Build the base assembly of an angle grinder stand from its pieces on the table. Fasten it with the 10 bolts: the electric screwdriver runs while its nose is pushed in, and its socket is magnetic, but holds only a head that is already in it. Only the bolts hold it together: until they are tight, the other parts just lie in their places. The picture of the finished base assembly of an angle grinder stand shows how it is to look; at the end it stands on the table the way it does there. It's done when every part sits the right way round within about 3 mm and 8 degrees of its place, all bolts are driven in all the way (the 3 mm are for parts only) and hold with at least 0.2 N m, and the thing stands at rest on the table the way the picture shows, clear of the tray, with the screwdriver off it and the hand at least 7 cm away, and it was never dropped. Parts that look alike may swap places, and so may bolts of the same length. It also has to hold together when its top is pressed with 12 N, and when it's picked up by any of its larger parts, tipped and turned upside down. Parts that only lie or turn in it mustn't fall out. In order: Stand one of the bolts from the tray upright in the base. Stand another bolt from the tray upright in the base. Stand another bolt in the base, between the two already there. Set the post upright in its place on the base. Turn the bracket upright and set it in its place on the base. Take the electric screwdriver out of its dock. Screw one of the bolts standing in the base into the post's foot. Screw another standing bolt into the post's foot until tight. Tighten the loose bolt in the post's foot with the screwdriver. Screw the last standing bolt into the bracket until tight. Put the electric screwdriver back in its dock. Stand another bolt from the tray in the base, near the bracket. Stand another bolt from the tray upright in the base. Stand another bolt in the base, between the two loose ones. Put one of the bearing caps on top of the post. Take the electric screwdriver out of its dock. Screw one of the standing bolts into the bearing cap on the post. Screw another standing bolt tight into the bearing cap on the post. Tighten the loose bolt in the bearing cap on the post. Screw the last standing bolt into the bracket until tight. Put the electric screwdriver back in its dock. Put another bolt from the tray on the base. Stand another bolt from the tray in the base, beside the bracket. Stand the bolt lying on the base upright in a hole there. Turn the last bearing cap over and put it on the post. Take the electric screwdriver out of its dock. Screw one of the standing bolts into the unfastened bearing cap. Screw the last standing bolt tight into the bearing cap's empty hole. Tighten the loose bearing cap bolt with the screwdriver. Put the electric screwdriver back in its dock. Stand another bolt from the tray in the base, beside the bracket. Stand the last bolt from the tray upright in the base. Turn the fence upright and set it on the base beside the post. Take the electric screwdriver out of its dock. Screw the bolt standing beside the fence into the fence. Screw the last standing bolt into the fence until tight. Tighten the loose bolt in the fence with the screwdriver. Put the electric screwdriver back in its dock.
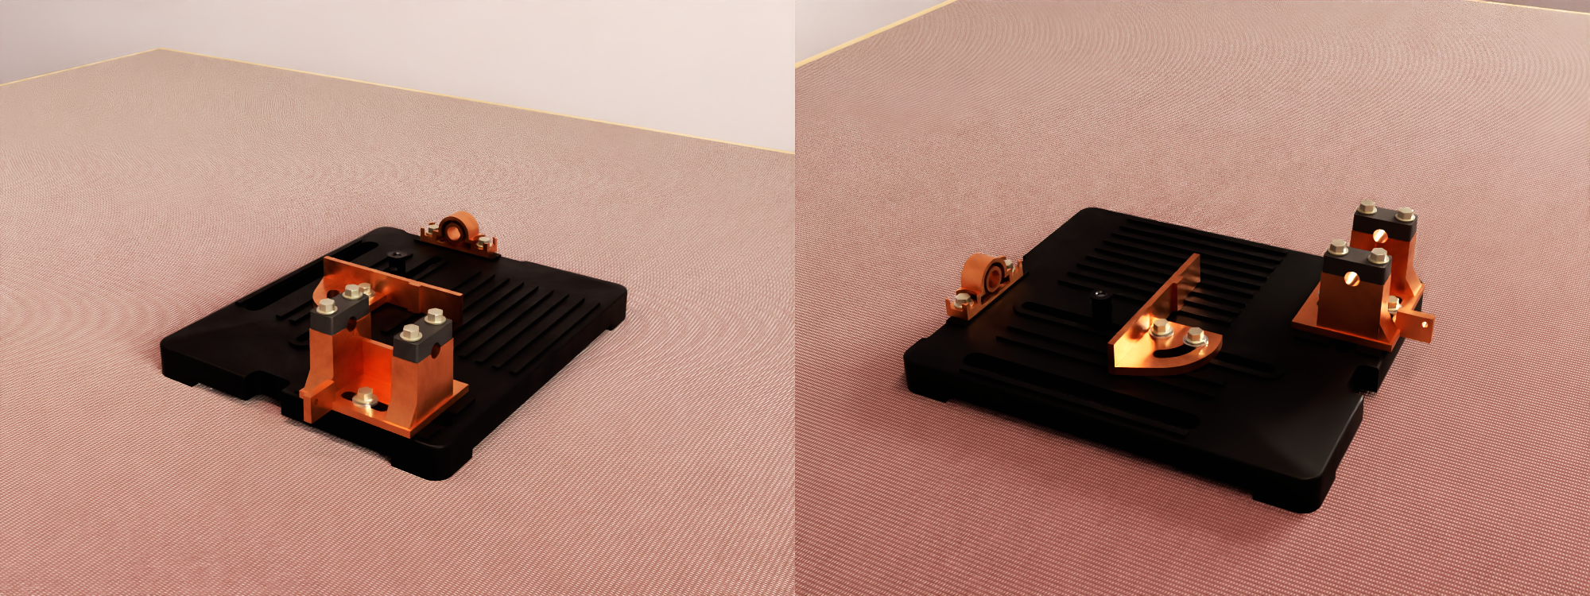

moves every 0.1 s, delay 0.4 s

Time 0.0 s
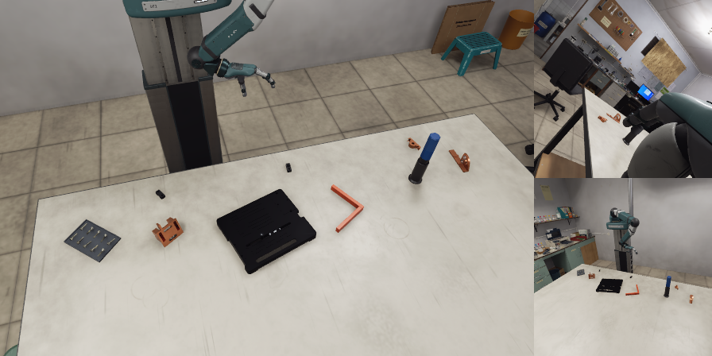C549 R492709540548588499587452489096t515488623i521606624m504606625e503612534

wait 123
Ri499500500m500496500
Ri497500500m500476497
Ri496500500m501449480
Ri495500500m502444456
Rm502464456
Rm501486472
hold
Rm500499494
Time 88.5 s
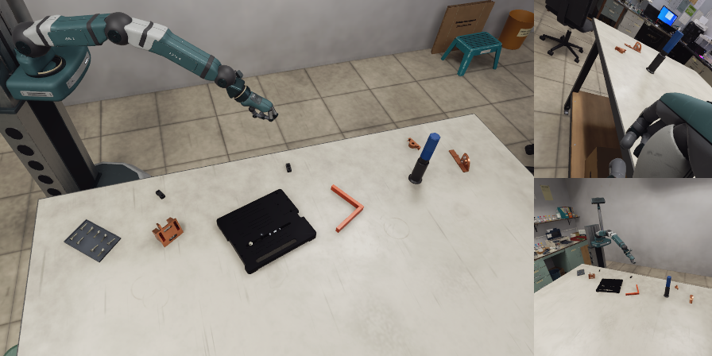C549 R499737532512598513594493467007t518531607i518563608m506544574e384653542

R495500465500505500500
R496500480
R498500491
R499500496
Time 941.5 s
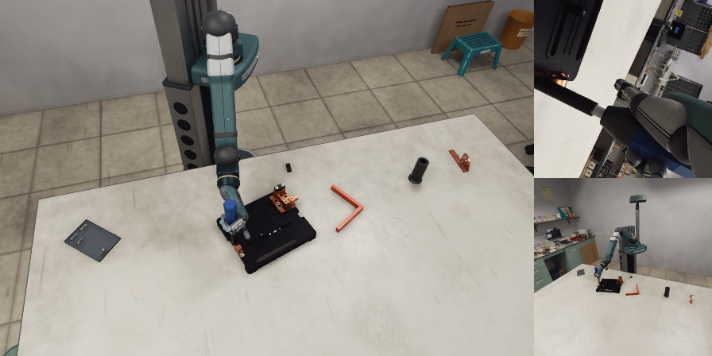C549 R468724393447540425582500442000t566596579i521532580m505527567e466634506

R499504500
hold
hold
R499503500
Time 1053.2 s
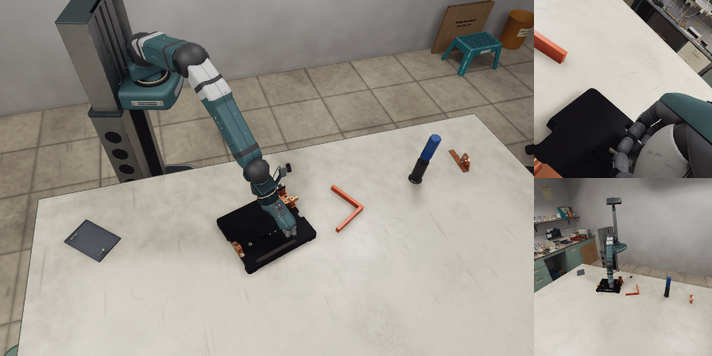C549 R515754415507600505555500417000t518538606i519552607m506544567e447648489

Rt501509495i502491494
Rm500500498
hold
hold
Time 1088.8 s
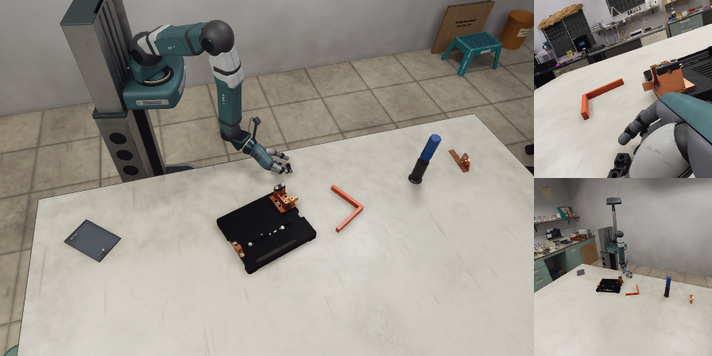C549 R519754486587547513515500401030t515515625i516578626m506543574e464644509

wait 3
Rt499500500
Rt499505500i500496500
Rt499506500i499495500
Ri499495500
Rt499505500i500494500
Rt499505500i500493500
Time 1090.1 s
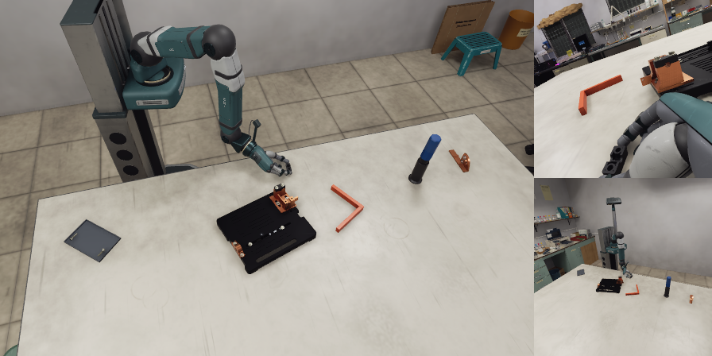C549 R519756486587547513515500401022t516521625i515572626m506543574e465646509

Ri501492498
Rt500509498i501492498m500500497
Rm500500497
R500499500m500500497
R500495500m500500497
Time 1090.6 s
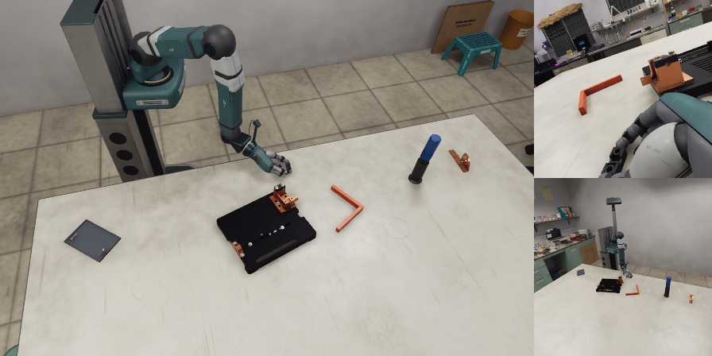C549 R519756486587547513515500401019t516522624i516568625m507543571e465646509

R500489500m500500497
R499480500m500500497
R499476500m500500497
R499479500
R500486500m500501498
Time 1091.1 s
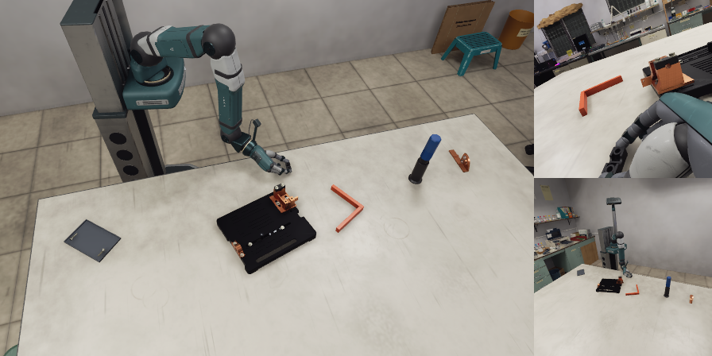C549 R519753486587547513515500401019t516522624i516569625m507544567e464644509

hold
R500498500
hold
hold
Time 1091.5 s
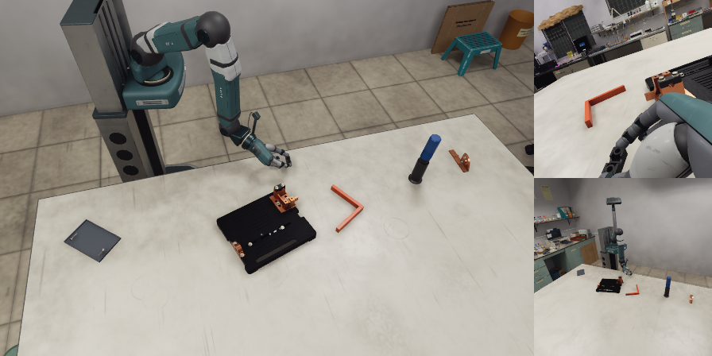C549 R518746486587547513514500401019t516522624i516569625m507544564e461636511

hold
hold
hold
hold
hold
Rt501508499
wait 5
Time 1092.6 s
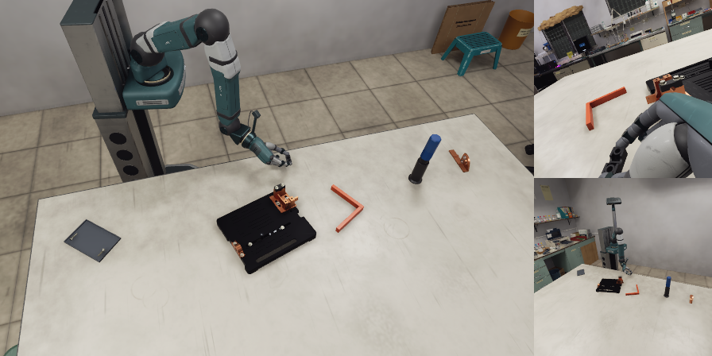C549 R518746486587547513514500401019t516522624i516568625m507545564e461636511

hold
R499500499501500500500
R497500496502501501500
R493499492504503502500
R489499488507505504500
R484499484509507505500
R480499481511509506500
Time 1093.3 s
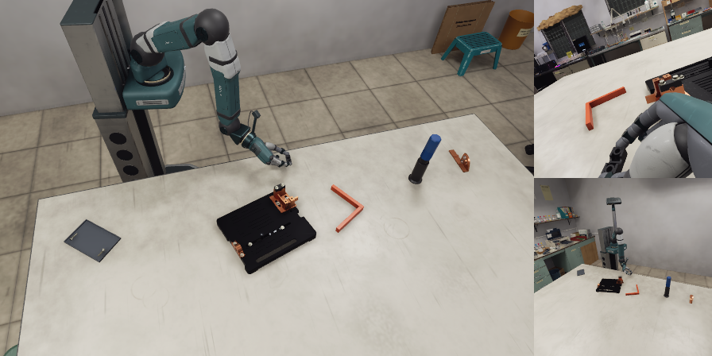C549 R517746485587548512513502401019t516522625i516568625m507545564e460635511

R477499479512510506500
R476499479512511507500
R476499479512511507500
R476499479513511507500
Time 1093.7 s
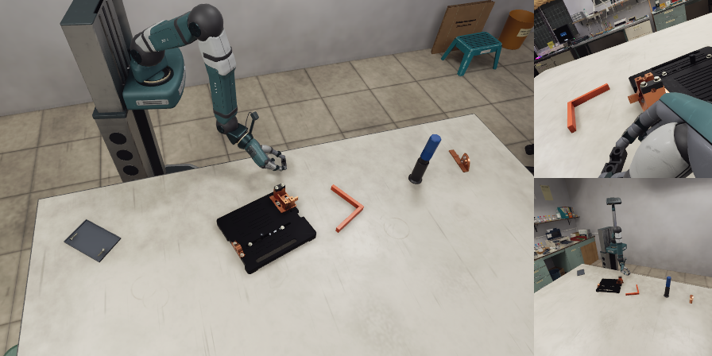C549 R512746479585551510504514401019t516522625i516568625m507545564e455630509

R475498480513511506500
R475498480512512506500
R475498481512512506500
R474499481512512506500
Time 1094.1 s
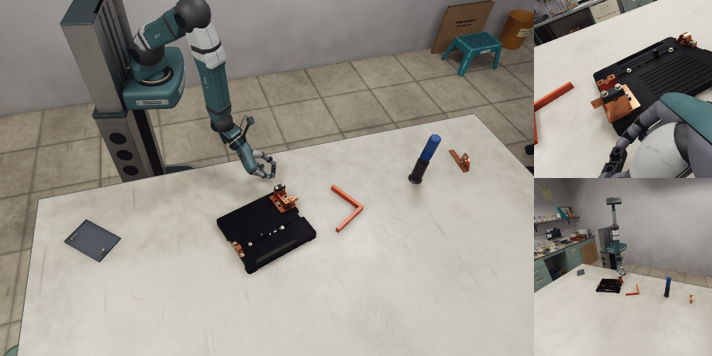C549 R502746471582557508487531406019t516522625i516568625m507545564e447623508

R474500482512512506500
R474500483512512506500
R474500484512512506500
R473500485512513505500
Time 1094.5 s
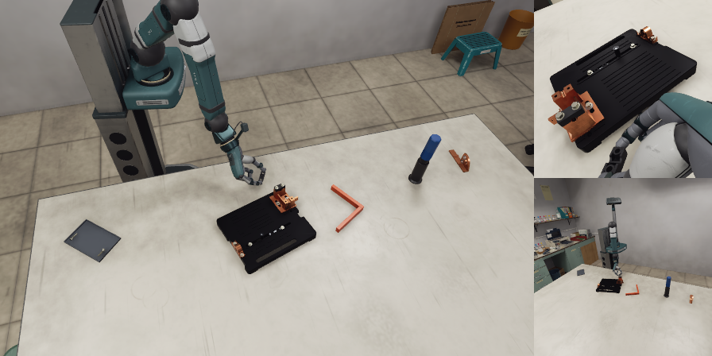C549 R492745464578562505469545416019t516522625i516568625m507545564e440617507

R472500486512513505500
R472500487512513505500
R472500487512513506500
R472500487512513505500
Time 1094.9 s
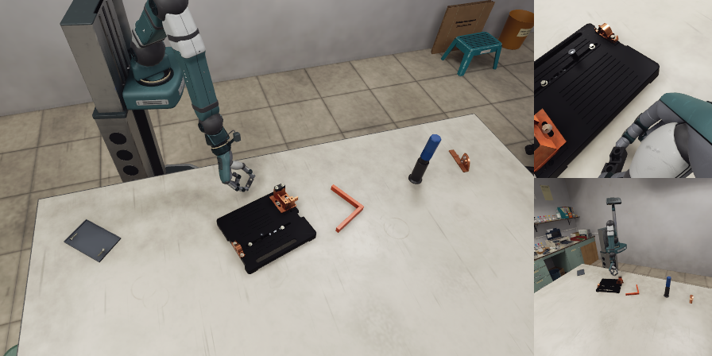C549 R481745457574567503452556432019t516522625i516568625m507545564e434614505

R472500489512513505500
R473499490512513505500
R473499491512513505500
R473500491512513505500
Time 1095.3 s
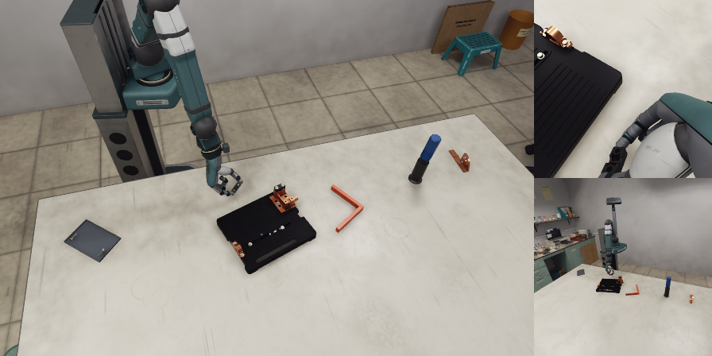C549 R470746452570572501437562453019t516522625i516568625m507545564e428613503

R473500491512513505500
R473500492512513505500
R473499493512513505500
R474499494512513505500
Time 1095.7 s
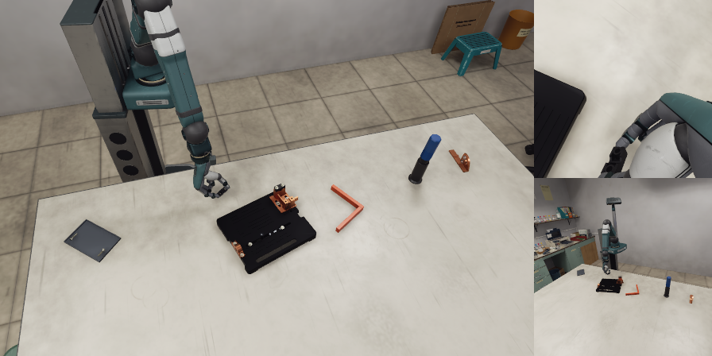C549 R459746449565576501426563477019t516522625i516568625m507545564e424613501

R475500495511513505500
R475500496511513505500
R475500496512514505500
R474500497512514505500
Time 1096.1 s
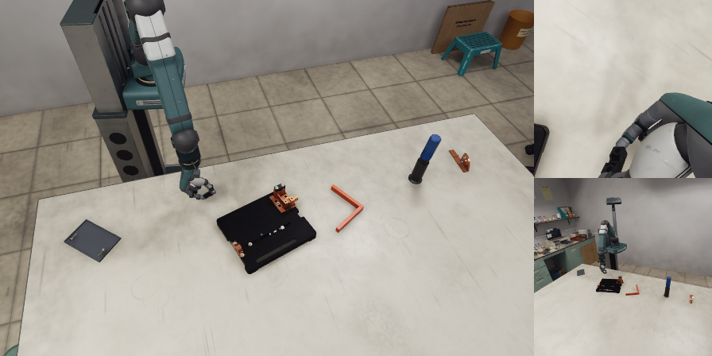C549 R447745446559581502419559502019t516522625i516568625m507545564e420615497

R474500498512513505500
R474499499512513505500i500493499
R475500500512513505500
R476500500512513505500t501509498
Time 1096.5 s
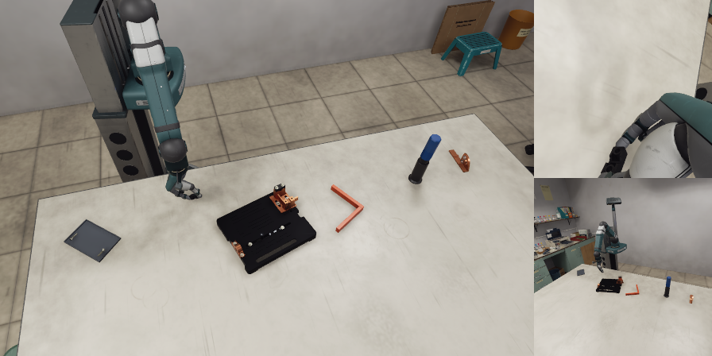C549 R436746444554584505418551527019t516522625i516568625m507545564e416618492

R476501500512512505500i501492498
R476501501512512506500
R476502502512512506500
R477501503512512506500t500508499
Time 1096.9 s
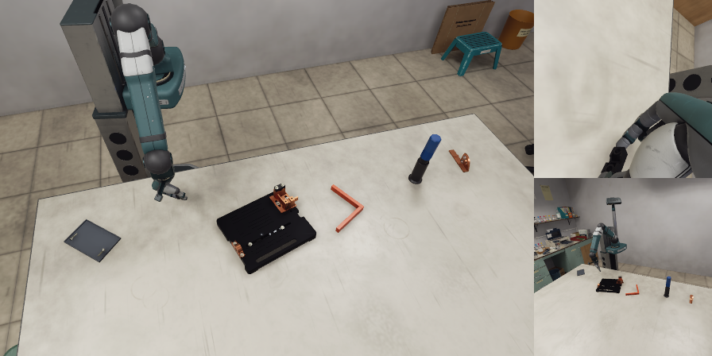C549 R424745444548587511423537552019t516523624i515569626m507545564e411622487

R477500503512512506500
R477500503512512506500
R478501503511511505500
R480501503510510505500
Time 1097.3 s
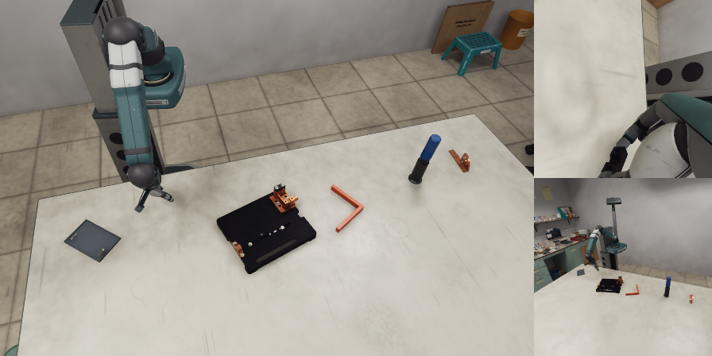C549 R415746445545588517430522568019t516523624i515569625m507545564e406628482

R484501503509508504500
R490501502506505503500
R495500501504503501500
R498500501
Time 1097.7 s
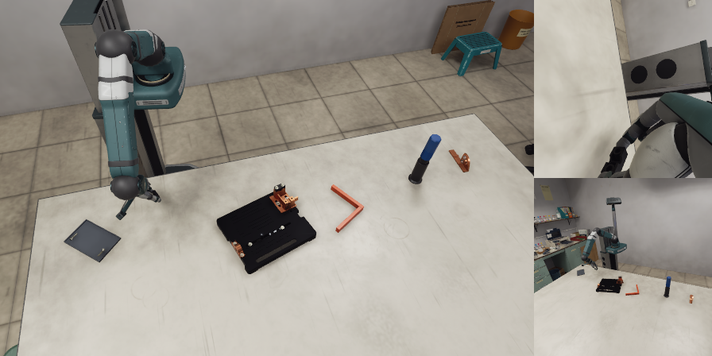C549 R405746447541588524441506581019t516523625i515569625m507545564e401634477

hold
R500500500500500500500
hold
hold
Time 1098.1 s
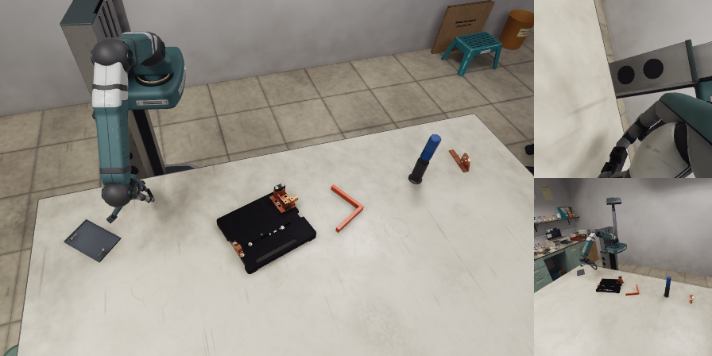C549 R402746448540587527445499584019t516523625i515569625m507545564e399638476

hold
Rt499508498 B500500502
R504500501500499500500 B500500513
R512500502500497500500 B500500531
R521500504500494500500 B500500548
R525500506500493500500 B500500556
R519500506500495500500t501508499 B500500553
R506499503 B500500540
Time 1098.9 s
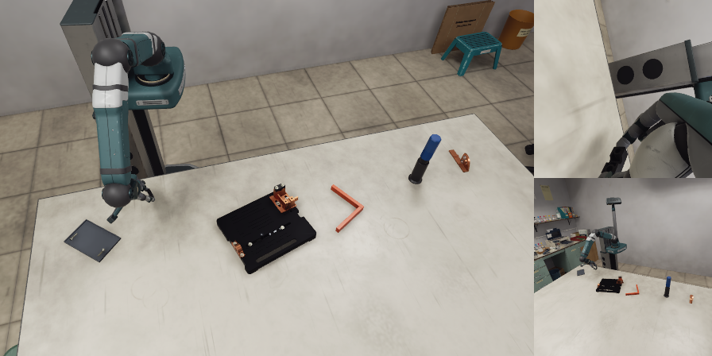C549 R405746448539587529443499582019t515523624i515569625m507545564e403637476

R490499497500503500500 B500500520
R479500491500506500500 B504500504
R476500490500507500500 B512500498
R483500493500505500500 B522500498
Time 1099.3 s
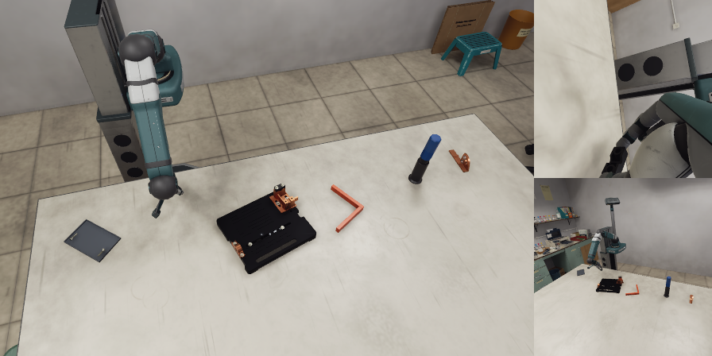C549 R428746456532587537426499567019t515523624i515569625m507545564e418637482

R493500497 B531500499
B540500500
R501500500 B548500500
B556500500
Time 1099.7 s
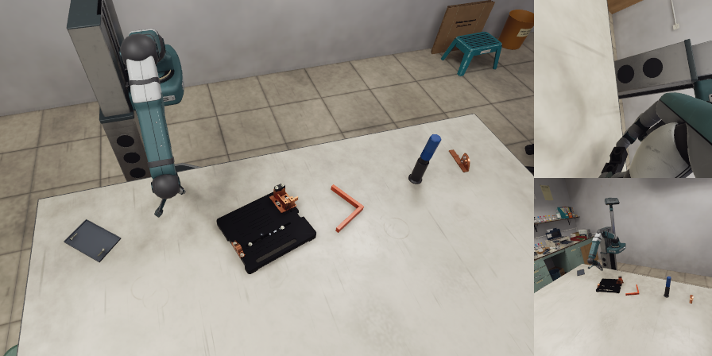C549 R425746454534587535430499572019t516523624i515569625m507545564e417637481

B562500499
R500500500 B566500499
B570500499
B573500499
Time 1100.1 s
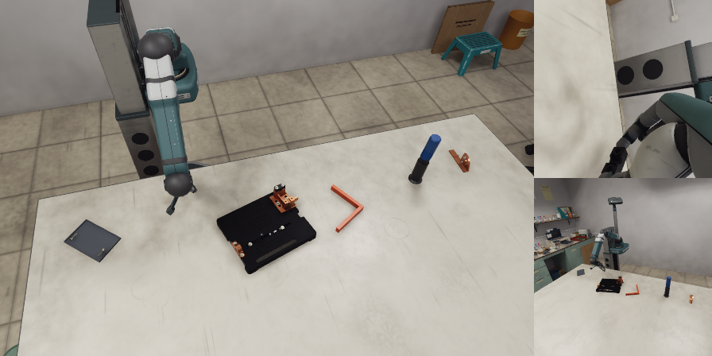C549 R440746458534587535431499572019t516523624i515569625m507545564e435638485

B574500500
B573500500
R500500500 B572500500
R500500500500500500500 B569500499
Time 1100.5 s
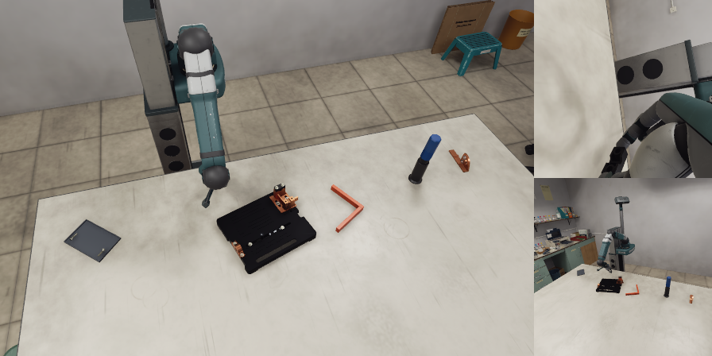C549 R467746464535587535431499572019t516523624i515569625m507545564e462638492

B565500499
R499500500 B559500499
B553500500
Rt500508498 B545500500
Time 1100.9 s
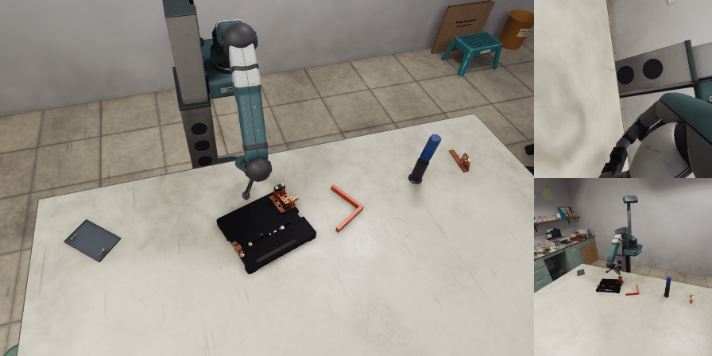C549 R496746471534587534431499572019t516523624i515569625m507545564e491638499

B537500500
B528500500
Rt500508499 B519500500
B509500500
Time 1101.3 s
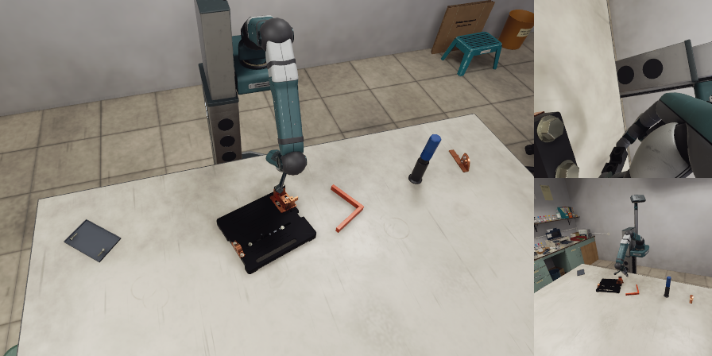C549 R519746477534587534431499572019t516523624i515569625m507545564e513638504

hold
hold
hold
hold
